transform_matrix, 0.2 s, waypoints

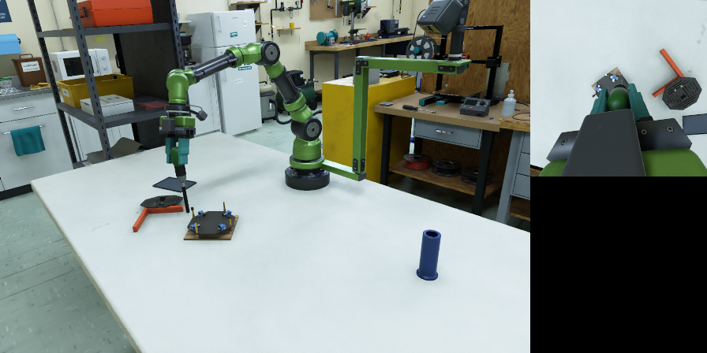R 514 -3 233, 26 17 -95, 34 -94 -7, 36. Camera 946 965 590, -56 -73 -38, -77 63 -6
matrix: 0.903 0.344 0.258 0.514 0.308 -0.936 0.169 -0.003 0.300 -0.074 -0.951 0.233; gripper: 0.036

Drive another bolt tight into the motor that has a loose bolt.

matrix: 0.886 0.393 0.248 0.512 0.355 -0.917 0.183 0.018 0.300 -0.074 -0.951 0.227; gripper: 0.000
